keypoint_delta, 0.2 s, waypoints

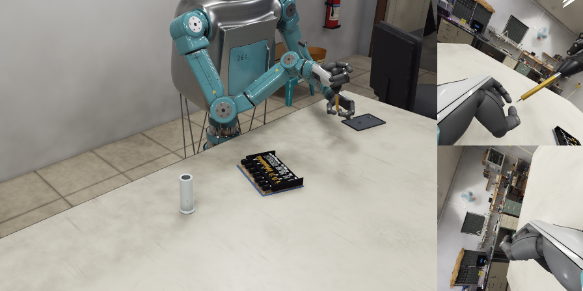R 431 506 1421, 95 -28 -14, -1 41 -91, 0, tips 36 63 103, 20 34 72, 6 34 71. L 419 710 1514, -47 30 -83, -88 -2 48, 2, tips 18 -34 106, 19 -60 108, 6 -43 74. Base. Camera 823, 0 48 88, 100 0 0

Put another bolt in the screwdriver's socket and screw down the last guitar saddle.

R484492489501505498500504497t498503499i502510484m501510485 L505502519513513498514513500t500499500i500501500m500500500
